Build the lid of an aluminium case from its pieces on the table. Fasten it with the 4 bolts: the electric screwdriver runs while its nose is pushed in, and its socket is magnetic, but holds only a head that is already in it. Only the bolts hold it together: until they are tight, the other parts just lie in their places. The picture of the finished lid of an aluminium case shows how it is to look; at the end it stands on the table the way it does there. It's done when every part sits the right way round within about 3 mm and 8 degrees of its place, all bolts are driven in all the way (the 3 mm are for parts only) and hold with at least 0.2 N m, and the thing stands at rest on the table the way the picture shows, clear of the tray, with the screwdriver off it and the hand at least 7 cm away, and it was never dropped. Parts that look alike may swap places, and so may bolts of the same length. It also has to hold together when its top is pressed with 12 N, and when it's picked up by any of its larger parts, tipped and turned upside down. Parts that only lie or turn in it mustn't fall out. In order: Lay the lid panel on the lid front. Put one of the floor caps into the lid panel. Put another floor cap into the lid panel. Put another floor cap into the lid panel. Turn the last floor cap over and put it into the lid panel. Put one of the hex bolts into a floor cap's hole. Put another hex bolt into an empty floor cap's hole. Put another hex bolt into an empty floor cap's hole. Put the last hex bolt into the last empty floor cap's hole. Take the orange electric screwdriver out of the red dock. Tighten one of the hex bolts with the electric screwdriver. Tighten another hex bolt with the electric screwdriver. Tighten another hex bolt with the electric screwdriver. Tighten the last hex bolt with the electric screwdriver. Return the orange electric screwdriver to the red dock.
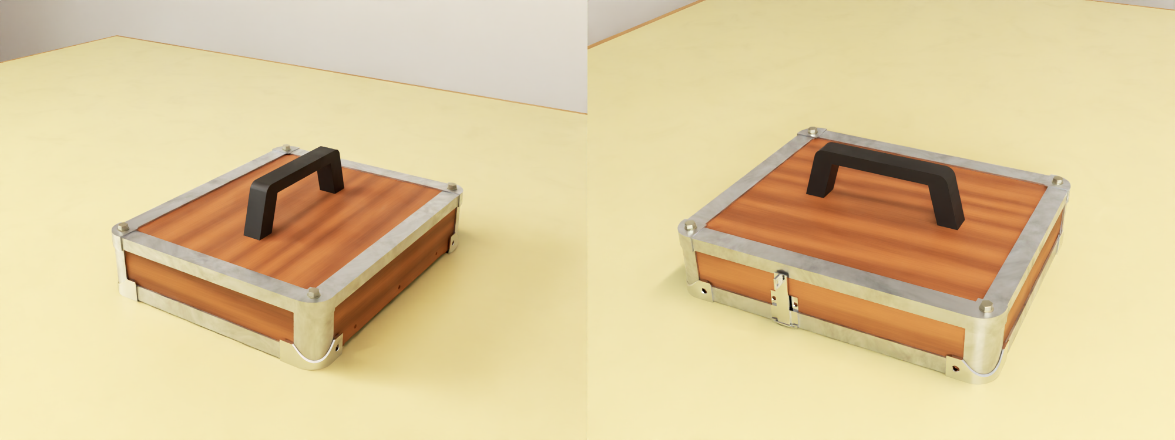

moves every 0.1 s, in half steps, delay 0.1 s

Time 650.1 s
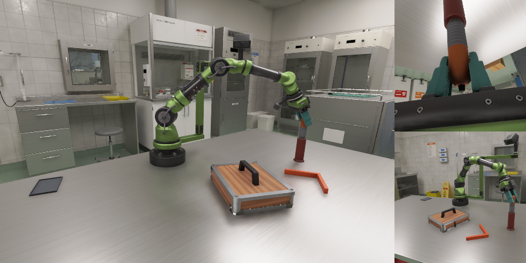C515 R628549490550586503495499600032e522486481

hold
hold
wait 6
R500498500
R500490500
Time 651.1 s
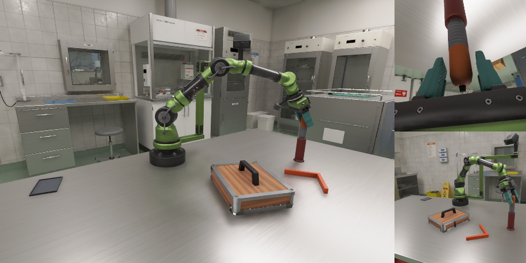C515 R628549490551586503495499600048e522487481

R500476500
R500456500
R500436500
R500428500
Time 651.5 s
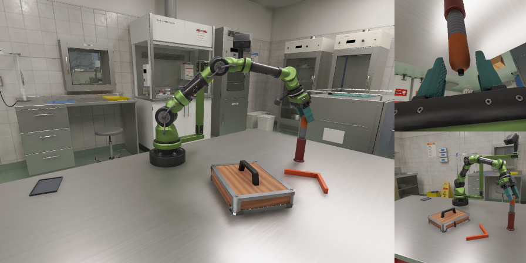C515 R628540490551586503495499600048e521486481

R502432500
R502450500
R500470500
R498486500
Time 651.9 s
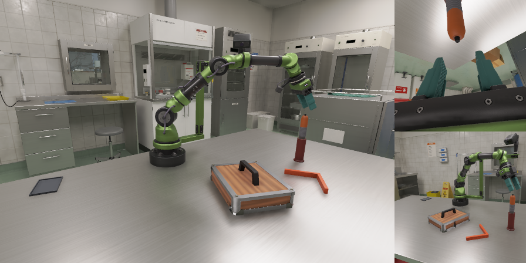C515 R628528490550586503495499600048e521486482

hold
hold
hold
hold
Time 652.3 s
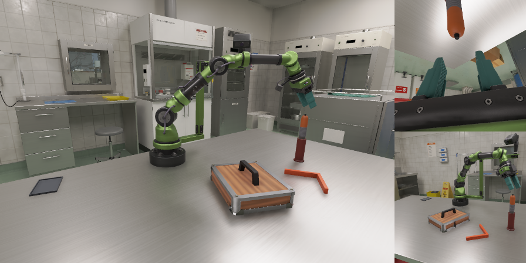C515 R628528490551586503495499600048e521486482

hold
hold
hold
hold
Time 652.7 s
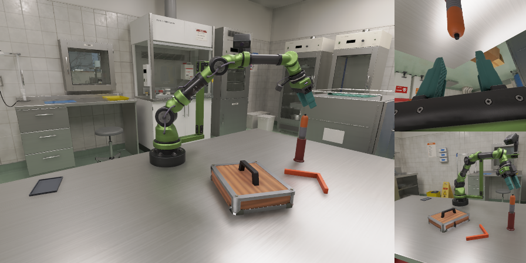C515 R628528490551586503495499600048e521486482

hold
hold
hold
hold
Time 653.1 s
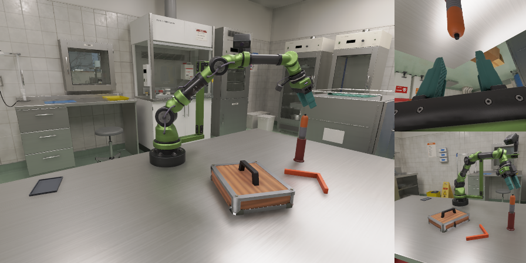C515 R628528490551586503495499600048e521486482

done
